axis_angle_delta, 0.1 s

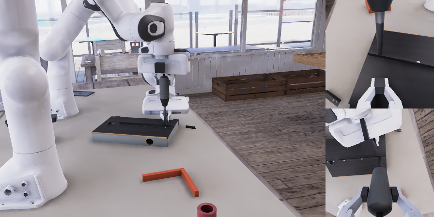R 496 -91 228, 1 3 -100, 85 -53 -1, 38. L 511 -26 53, -20 -80 -57, -97 24 0, 0. Camera 260 -1189 486, 19 93 -31, 98 -21 -4

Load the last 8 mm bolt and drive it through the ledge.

right position: -0.1 0.0 -0.4; rotation: 0.17 -0.94 0.30 0.1; gripper: 0.0
left position: 0.0 0.0 -0.2; rotation: 0.85 0.52 -0.04 0.1; gripper: 0.3
